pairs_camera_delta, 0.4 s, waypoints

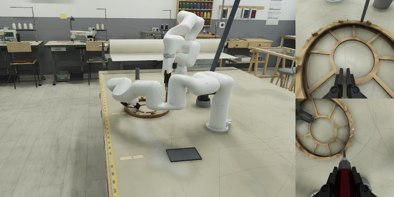R 134 -132 1626, -4 93 36, 38 -32 87, 32. L -74 46 1597, 51 50 70, 67 28 -69, 7. Camera 645, 2 -93 -35

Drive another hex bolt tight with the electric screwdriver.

R: position x=+0 y=-14 z=-5 rotation rx=+0.4 ry=+0.0 rz=-0.1 grip=-32 | L: position x=+2 y=+8 z=+3 rotation rx=-0.6 ry=-0.1 rz=+0.1 grip=+1
